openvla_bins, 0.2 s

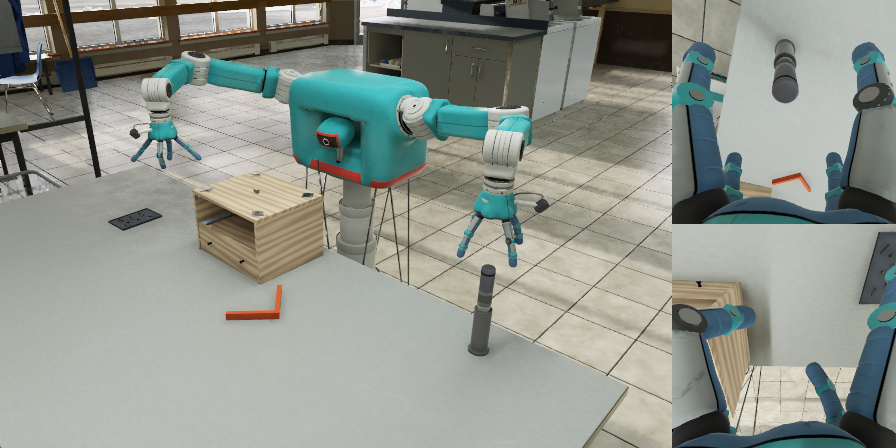R -504 -183 1718, 0 90 43, -4 -43 90, 63, tips 0 -38 118, 95 0 110, 0 38 118, -96 0 108. L 324 46 1211, 0 90 43, 38 40 -83, 126, tips 0 73 123, 73 0 123, 0 -73 123, -73 0 123. Base. Camera 1588, 0 -90 -43

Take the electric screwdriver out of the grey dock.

128 128 128 128 128 128 128 128 128 128 128 128 128 128 128 128 128 128 128 129 129 128 128 128 128 255 128 128 128 128 128 128 128 128 128 128 128 128 128 128 128
